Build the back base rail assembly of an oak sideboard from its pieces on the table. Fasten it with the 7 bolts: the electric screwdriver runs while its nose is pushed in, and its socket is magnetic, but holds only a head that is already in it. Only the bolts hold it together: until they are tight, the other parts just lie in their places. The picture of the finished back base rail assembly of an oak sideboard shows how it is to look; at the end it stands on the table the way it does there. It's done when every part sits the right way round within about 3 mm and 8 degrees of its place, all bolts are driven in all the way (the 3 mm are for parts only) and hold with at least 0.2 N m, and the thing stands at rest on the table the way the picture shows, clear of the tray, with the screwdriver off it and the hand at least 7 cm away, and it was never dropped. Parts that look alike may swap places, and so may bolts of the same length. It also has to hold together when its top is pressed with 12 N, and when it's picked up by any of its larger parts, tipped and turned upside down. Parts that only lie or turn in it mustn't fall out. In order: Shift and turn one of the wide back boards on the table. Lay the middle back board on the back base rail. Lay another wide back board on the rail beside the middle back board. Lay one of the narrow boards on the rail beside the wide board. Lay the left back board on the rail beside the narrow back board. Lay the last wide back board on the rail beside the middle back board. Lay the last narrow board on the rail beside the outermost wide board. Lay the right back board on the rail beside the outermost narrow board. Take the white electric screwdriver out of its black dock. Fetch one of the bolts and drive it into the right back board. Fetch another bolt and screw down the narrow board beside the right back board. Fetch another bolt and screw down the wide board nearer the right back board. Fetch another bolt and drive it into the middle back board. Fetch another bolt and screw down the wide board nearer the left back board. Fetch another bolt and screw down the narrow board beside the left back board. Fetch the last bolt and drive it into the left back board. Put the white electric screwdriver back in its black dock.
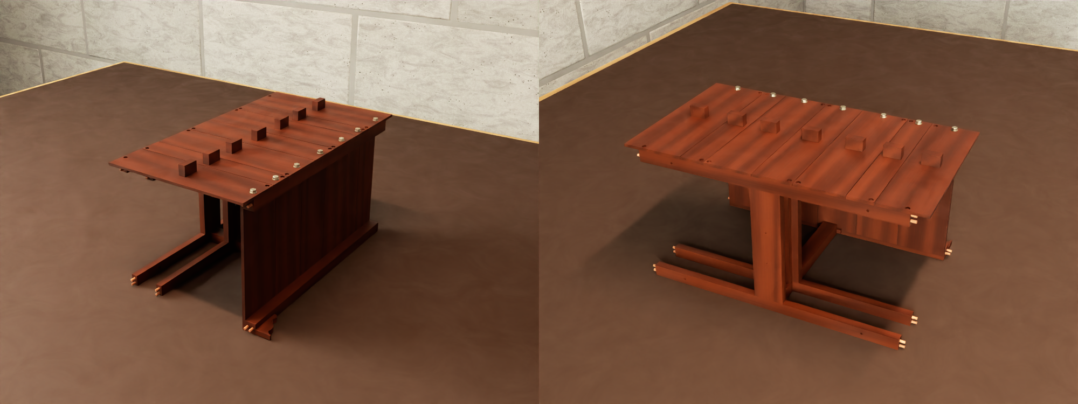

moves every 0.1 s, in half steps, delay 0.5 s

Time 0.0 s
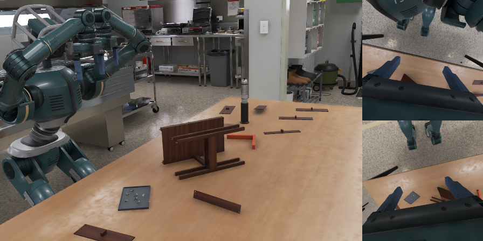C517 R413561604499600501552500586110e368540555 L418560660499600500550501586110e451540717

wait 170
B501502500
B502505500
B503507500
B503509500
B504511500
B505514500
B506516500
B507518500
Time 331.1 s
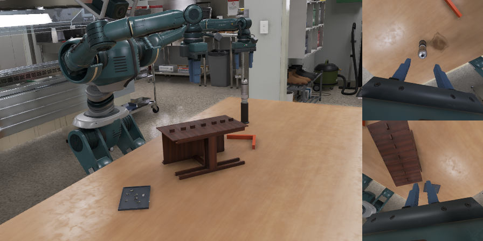C517 R510562555501600500540500408020e437519553 L578578711500600499403500476060e518526755

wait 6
L502512499
L503526498e506518501
L503530498
L502526499
L499514498
hold
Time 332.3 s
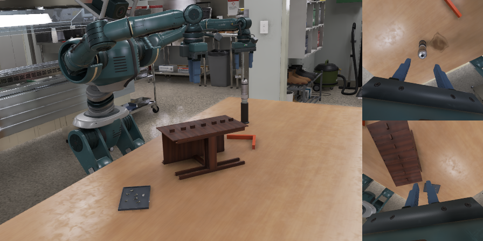C517 R510562554501600500540500408020e437519553 L578578711501600499403500476060e518526755

hold
hold
hold
hold
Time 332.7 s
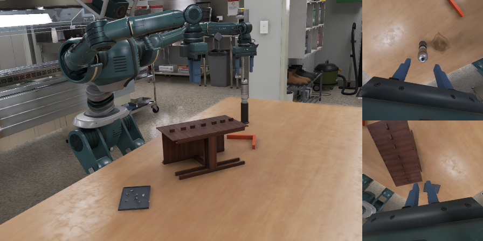C517 R510562554501600500540500408020e437519553 L579584710500600499403500476060e519529755

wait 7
L500508500
L500520500
L500540500
L497560499
L497574499
L499578498
L502570499
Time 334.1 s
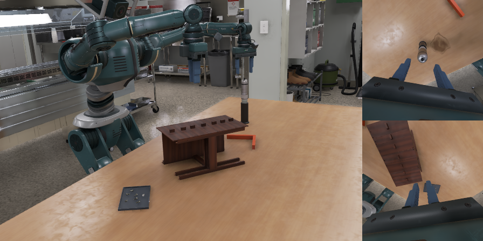C517 R510562554501600500540500408020e437519553 L579585710501600499403500476060e519530755

L502554499
L502538499e503520498
L502524499
L501512502
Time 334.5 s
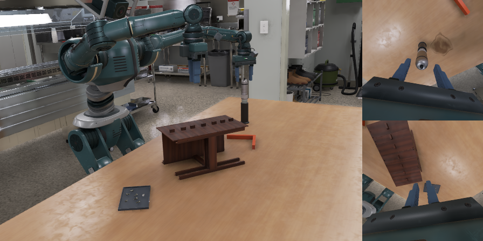C517 R510562554501600500540500408020e437519553 L578594710500600499403500476060e519533756

hold
hold
L500500500500500500460
L502500499500500500460
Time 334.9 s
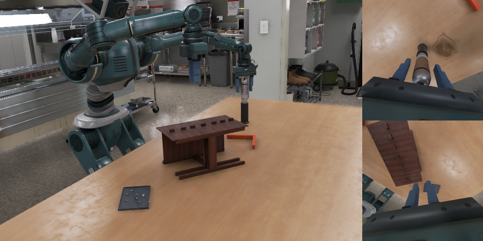C517 R510562554501600500540500408020e437519553 L578608710500600500403500476060e521538754

L500500500500500500460
L500500500500500500460
L500500500500500500462
hold
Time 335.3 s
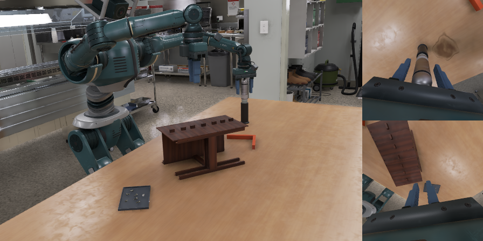C517 R510562554501600500540500408020e437519553 L579611710500600499403500476060e521538755

hold
hold
hold
hold
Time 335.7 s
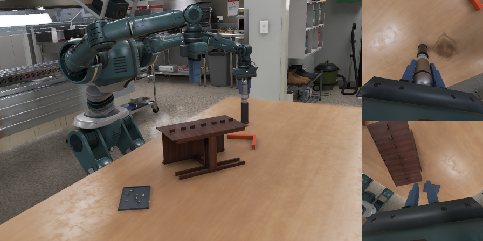C517 R510562554501600500540500408020e437519553 L579611710501600499403500476034e521539754

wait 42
R500500500500500500491
R493506497500502500500 L500490500
R486516493500504500500 L500474500
R466534484500508500500 L502444499
R448548479500512500500 L502420499
R438560471502514499500 L503404501
R432568463500514500500 L503396501
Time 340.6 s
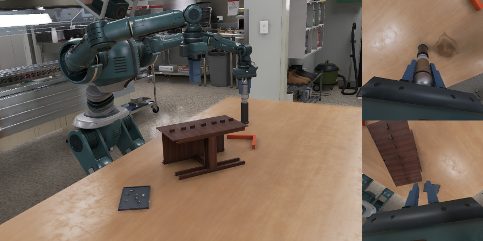C517 R510562554501600500540500408016e437519553 L579611710501600500403501476034e521538754

R430572460500514500500 L500404493
R431572461500512500500 L495418482e501468487
R434570465500512500500 L483430456
R435572466500512500500 L469436432
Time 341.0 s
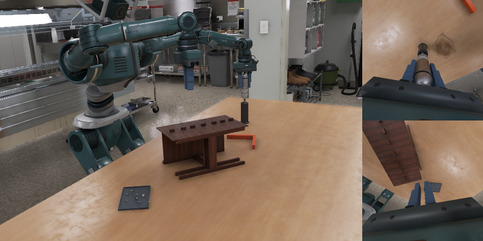C517 R504569551501600500535500406011e430522548 L579601710500600499403500476034e520536755

R435574466502512499500 L459444417
R432574466500512500500e437526491 L455452410
R432574466500512500500 L455456410
R432574466500510500500 L455458414
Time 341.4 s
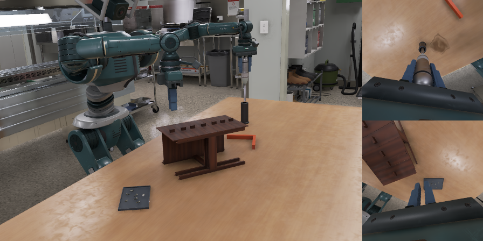C517 R489584543501600500525499403011e415529540 L579581708500600499403500476034e520530754

R430578467500512500500 L457460413
R435572471500512500500 L462464413e507466445
R439576473500514500500 L462462410
R447576475500514500500 L461458408
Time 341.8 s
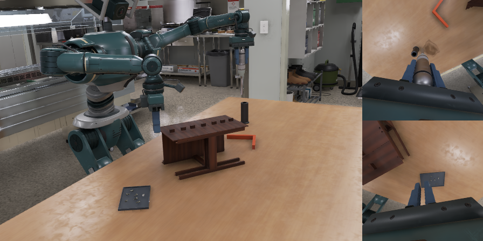C517 R475600536501600500516500401011e401536537 L571569691500600500403500476034e522524747

R457570478500510500500 L459460409
R468560480500508500500 L456464412
R480542487 L454464413e491470429
R489524495 L456464412
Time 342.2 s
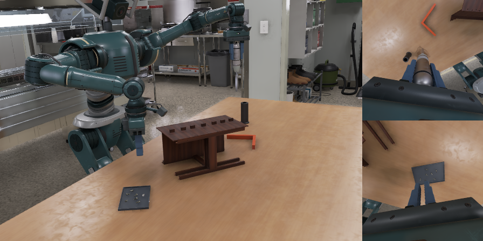C517 R462614530501600500508500400011e388542537 L563561675500600499403500476034e524518736

R497510499 L455466407
L458472403
R500500500 L459480405
L458486408
